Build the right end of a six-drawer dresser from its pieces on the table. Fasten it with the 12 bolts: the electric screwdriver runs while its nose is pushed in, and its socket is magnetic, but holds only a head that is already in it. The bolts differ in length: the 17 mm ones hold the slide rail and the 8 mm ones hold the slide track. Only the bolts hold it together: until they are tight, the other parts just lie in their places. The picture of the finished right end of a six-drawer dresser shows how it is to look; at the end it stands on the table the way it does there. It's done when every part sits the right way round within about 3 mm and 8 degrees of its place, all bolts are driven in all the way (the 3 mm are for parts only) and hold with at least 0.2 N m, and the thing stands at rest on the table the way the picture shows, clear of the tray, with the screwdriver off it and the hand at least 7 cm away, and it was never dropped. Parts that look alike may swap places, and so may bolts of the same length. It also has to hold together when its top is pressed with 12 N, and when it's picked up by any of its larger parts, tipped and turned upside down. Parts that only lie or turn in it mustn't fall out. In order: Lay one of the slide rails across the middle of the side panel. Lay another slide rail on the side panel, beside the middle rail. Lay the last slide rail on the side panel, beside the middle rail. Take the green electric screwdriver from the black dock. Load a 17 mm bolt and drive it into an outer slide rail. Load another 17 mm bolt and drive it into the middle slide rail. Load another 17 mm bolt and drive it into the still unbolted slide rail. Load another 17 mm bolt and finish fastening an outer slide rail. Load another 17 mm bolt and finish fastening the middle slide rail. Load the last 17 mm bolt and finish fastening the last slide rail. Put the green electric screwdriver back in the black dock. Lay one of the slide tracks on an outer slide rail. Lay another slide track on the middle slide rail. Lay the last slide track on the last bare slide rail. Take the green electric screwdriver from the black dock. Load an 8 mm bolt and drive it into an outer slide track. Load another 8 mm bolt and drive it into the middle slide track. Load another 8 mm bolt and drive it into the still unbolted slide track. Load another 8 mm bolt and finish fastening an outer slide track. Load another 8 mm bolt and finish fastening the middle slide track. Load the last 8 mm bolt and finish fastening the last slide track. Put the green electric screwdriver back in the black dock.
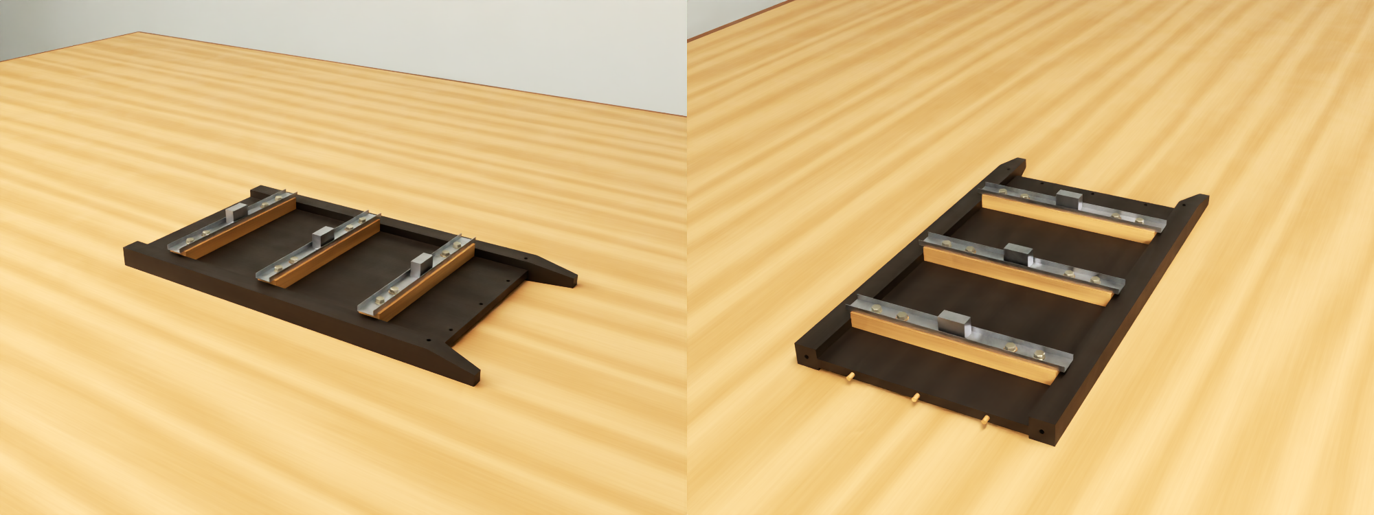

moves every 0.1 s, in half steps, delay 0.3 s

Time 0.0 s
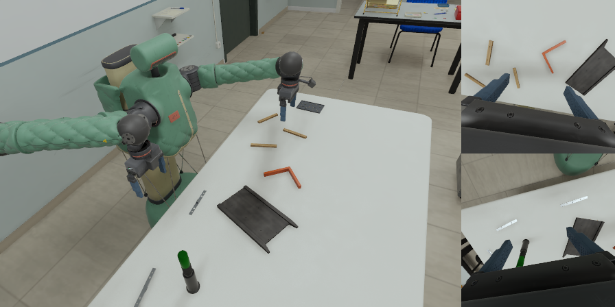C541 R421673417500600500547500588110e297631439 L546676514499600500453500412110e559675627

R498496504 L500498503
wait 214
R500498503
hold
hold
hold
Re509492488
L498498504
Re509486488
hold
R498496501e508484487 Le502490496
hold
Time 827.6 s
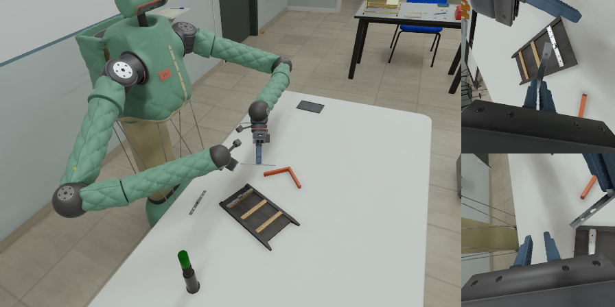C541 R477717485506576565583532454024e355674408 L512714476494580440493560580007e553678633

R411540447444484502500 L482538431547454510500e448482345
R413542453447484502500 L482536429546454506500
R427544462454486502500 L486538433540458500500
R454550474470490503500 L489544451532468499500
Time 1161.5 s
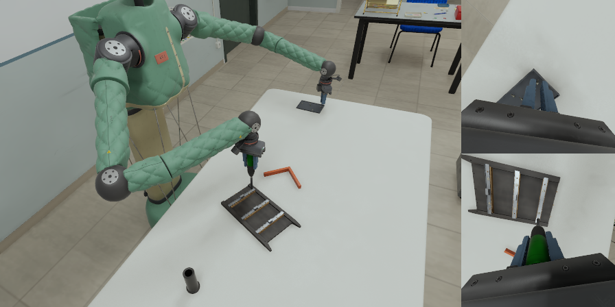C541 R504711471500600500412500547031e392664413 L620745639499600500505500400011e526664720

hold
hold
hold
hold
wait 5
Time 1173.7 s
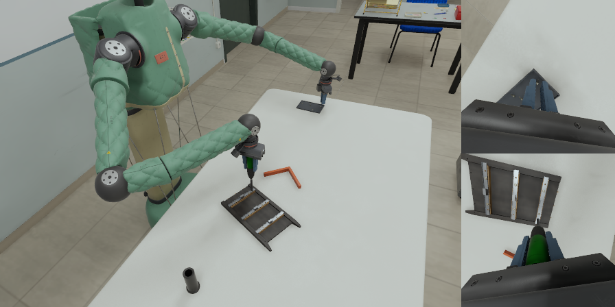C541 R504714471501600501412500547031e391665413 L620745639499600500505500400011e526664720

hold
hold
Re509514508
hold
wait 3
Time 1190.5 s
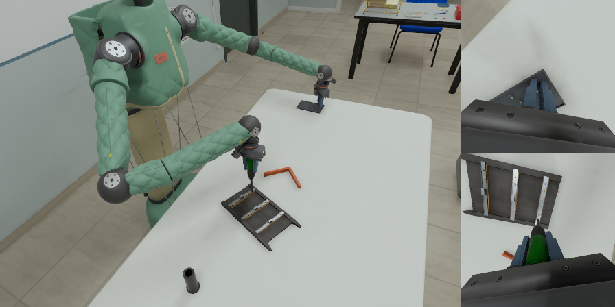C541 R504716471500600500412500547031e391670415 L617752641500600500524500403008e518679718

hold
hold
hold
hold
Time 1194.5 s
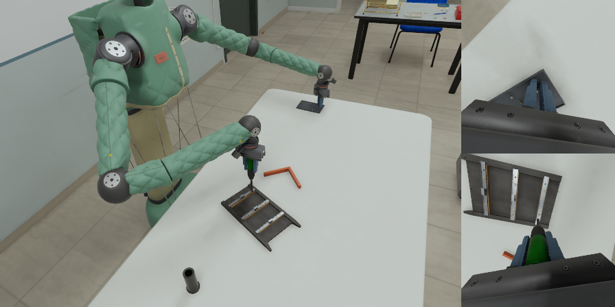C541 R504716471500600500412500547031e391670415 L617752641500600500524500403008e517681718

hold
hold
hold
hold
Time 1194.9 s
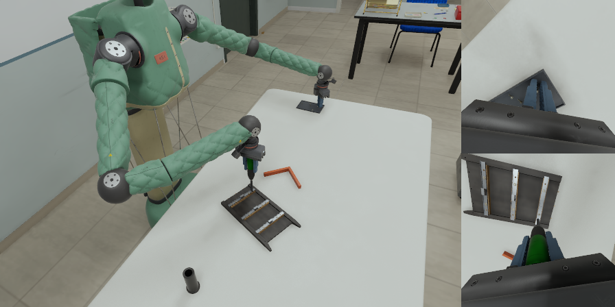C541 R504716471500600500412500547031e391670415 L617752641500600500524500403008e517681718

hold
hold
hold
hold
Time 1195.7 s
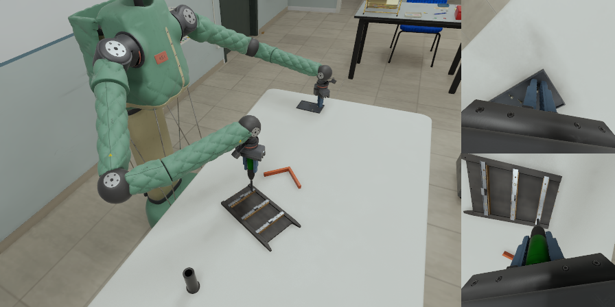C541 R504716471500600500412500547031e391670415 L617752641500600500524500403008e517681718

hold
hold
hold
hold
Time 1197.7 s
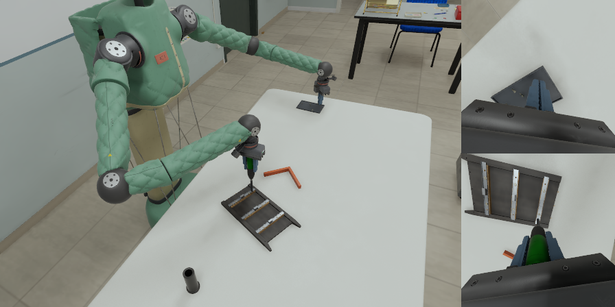C541 R504715471501600501412501547031e389669415 L617745641500600500524500403002e517678719

R471502477515500479500
R473504477514500482500
R473504477513500483500
R480502483509500486500
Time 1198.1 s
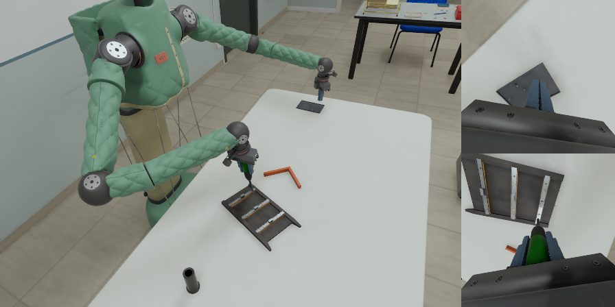C541 R500715468515598512412508547031e374668413 L616741641499600500524500403002e518677720

R486498488504502492500
R494480495
R496458498500500500500
R499442498 L498498501
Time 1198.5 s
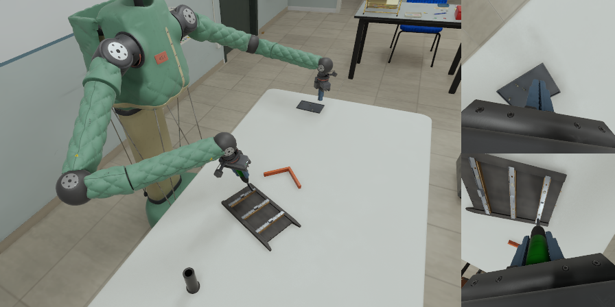C541 R495717464528593523413514548031e360664411 L616741641499600500524500403002e518677720

R497442500
R497458500
R496482501
hold
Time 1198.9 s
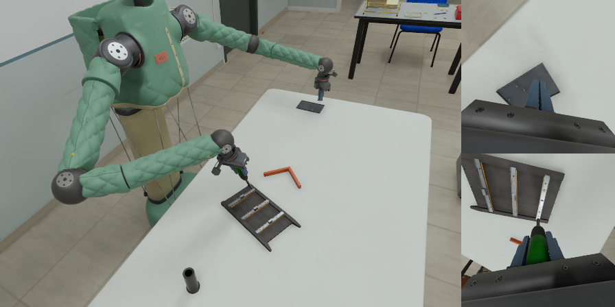C541 R495710463528593523414514549031e359662410 L617741641499600500524500403002e518677720

hold
hold
hold
hold
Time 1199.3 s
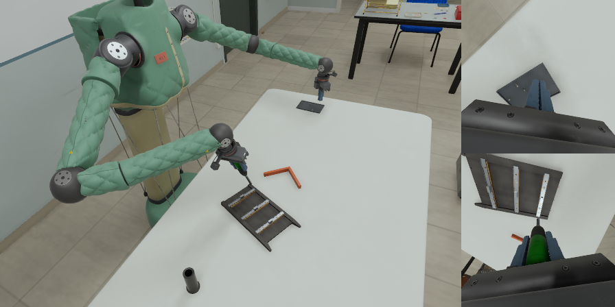C541 R495705464528593523414514548031e359660410 L617741641499600500524500403002e518677720

Le511490492
Le519470499
L500494500e524460502
Le526460501
Le524460499
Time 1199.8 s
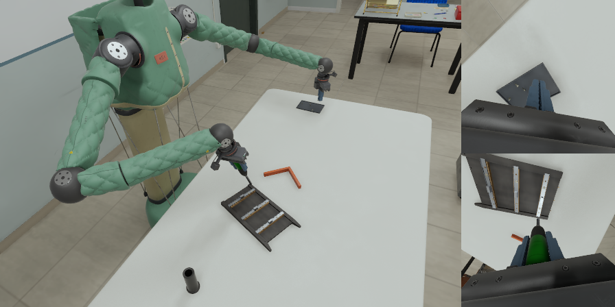C541 R495705464528593523414514548031e359660410 L617741641500600500524500403002e518675721

Le523460498
Le522462496
Le522466493
Le521466492
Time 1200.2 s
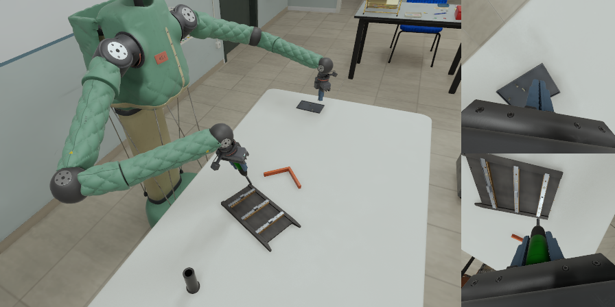C541 R495705464528593523414514548031e359660410 L617741641500600500524500403002e522666723

Le520468490
Le520468490
Le522470489
L497496500e522470489
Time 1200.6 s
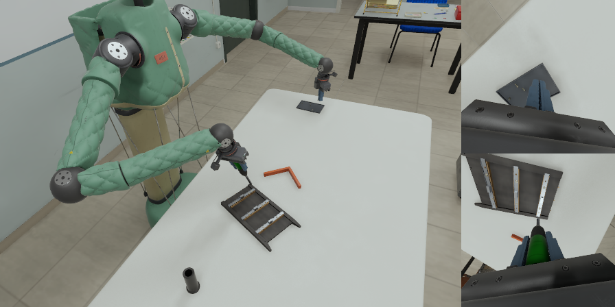C541 R495705464528593523414514548031e359660410 L617741641500600500524500403002e525657725

Le520470487
Le519470486
Le521472485
Le520472483
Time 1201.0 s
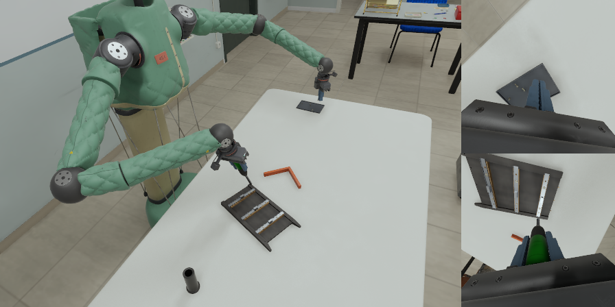C541 R495706464528593523414514548031e359660410 L617741641500600500524500403002e528649725

Le520474483
Le521470482
Le520474480
Le520472480
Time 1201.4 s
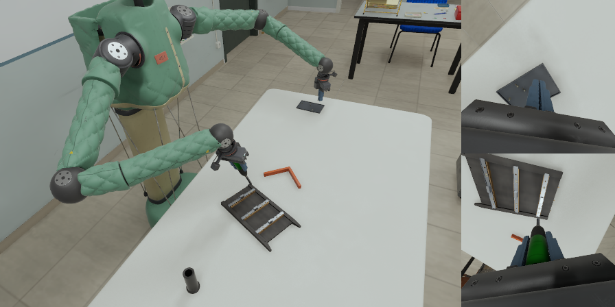C541 R495705464528593523414514548031e359660410 L617741641500600500524500403002e531641724

Le522472479
Re510506500 Le521474477
Le521472477
Le521470475
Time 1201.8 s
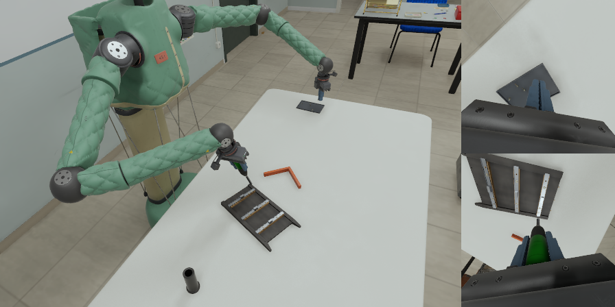C541 R495705464528593523414514548031e359660410 L617741641500600500524500403002e534634723

Le521472475
Le521468472
Le520476473
hold
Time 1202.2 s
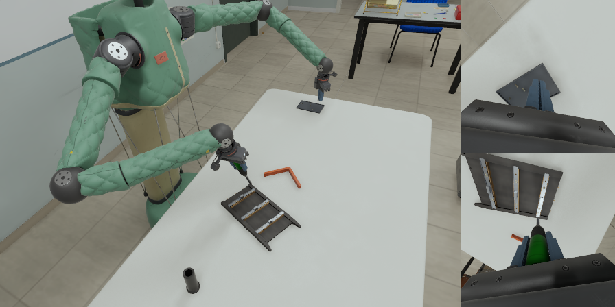C541 R495705464528593523414514548031e359660410 L617741641500600500524500403002e536627721

hold
hold
hold
hold
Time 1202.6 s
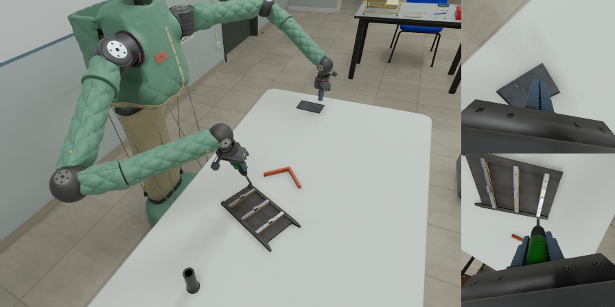C541 R495706464528593523414514548031e359659410 L617741641500600500524500403002e538621719

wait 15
R507490510497500502500 L488494484498498504500
R522480526495500506500 L475494463494498509500
R543466545491500512500 L459496438491496514500e521508467
R560454560486500515500 L447496418489494518500
R568448565486500518500 L439490404487494522500
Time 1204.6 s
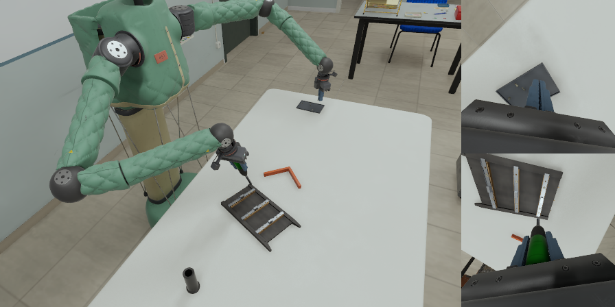C541 R495705464528594522414514548031e361660410 L616740640499600499524500403002e538622718

R564446562486500518500 L438486402487494522500e526514454
R561450562486500518500 L436486400487494522500
R561454562486500518500 L432488398487494522500
R554462557486500518500e637472531 L431496400487494522500e528526444
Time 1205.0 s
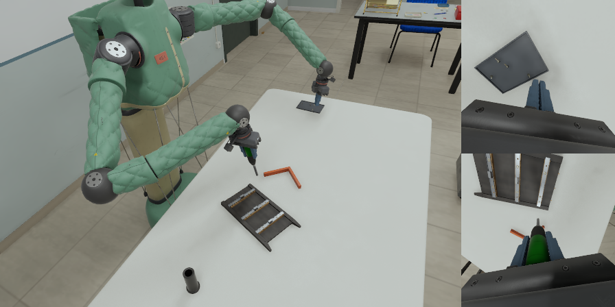C541 R507698475518597514412509547031e385665412 L606740624486599492528496404002e541623714

R547468547488500514500e613440518 L436498403487494522500
R529484529493500508500e572442506 L435496399488496524500
R510502513e530466500 L432496401488496524500
R495508504 L429492401488494524500
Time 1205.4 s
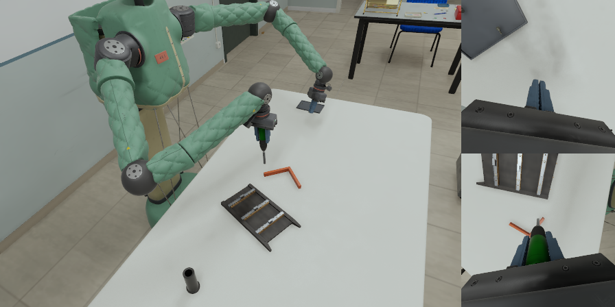C541 R519689488504600504412502547031e414663419 L593739604471594482533492406002e545626706

R494500499 L431484404488494524500
L434486407488494524500e516538441
L440490412488494524500
L441490407488496524500
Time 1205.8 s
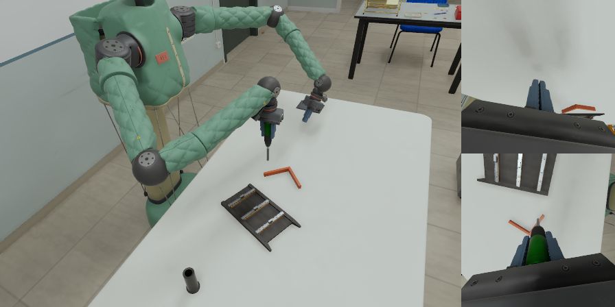C541 R524689492500600501412500547031e422654419 L580739583457586473538490408002e549631697

L440492405488496524500e515548429
L439488404489496523500
L439486404489496523500
L436488403489496526500e505552426
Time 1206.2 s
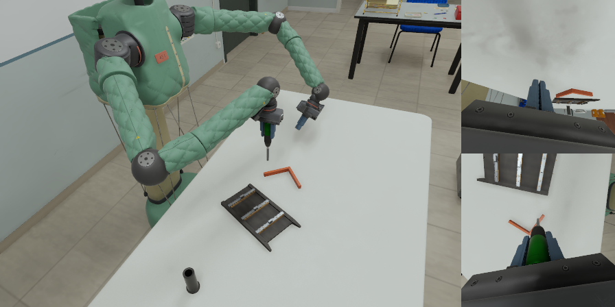C541 R524689492501600501412500547031e422654419 L567737564444575465543490410002e552638687

L439490404489494526500
L441490404491496524500
L444490407491496524500e497556422
L438488406489496526500e491566424
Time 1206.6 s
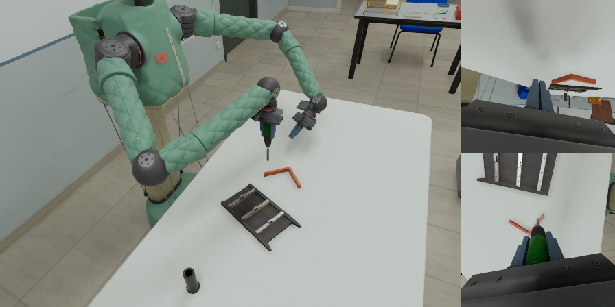C541 R524689492501600501412500547031e422654419 L555735544433561458547491412002e553646675

L437488408491496524500e479586431
L435488409491496524500e464604435
L435488409491496524500e456610430
L438488409489498526500e453604426
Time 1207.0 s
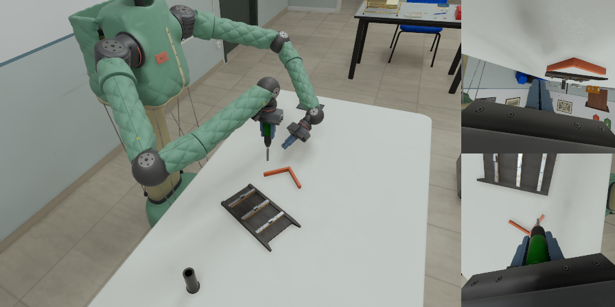C541 R523689491501600501412500547031e422654419 L543733524424545452551494414002e553657662

R498496501 L439490408491498524500e451596417
L447490418491498522500e452586421
L460494435493498515500
L477496465496498508500
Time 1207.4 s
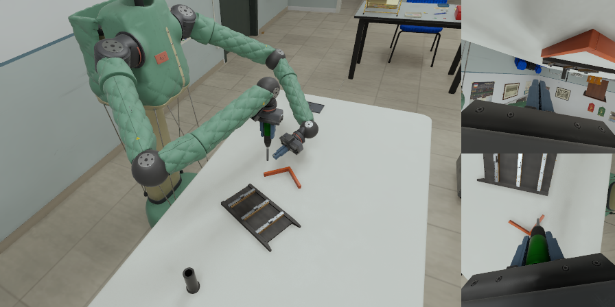C541 R523689491501600501412500547031e422654419 L531731505419528449553498415002e545676650

L492494489
hold
hold
hold
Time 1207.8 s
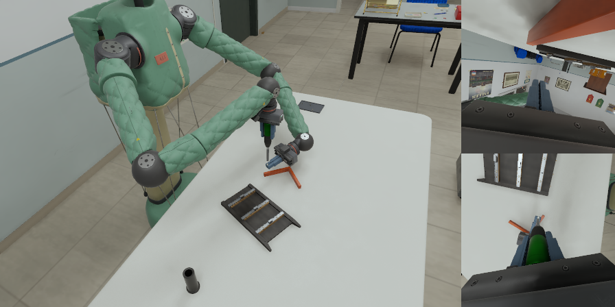C541 R523689491501600501412500547031e422654419 L522730490417516447554500416002e538688639

hold
hold
hold
hold
hold
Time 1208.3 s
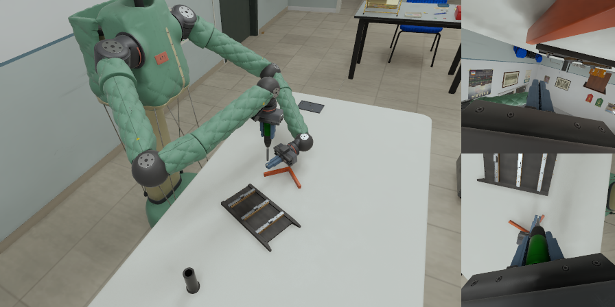C541 R523689491501600501412500547031e422654419 L522730490417516447554500416002e538688639

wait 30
R496504501
R493512498
R493514498
R496510501
R497508502498500501500
R498506501
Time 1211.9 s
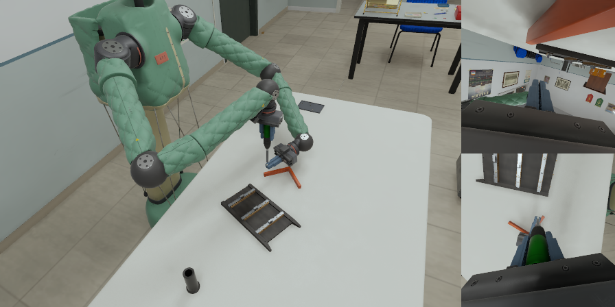C541 R523691491501600501412500547031e421655418 L522730490417516447554500416002e538688639

R500504503
R500504503
R498504504
R500506503
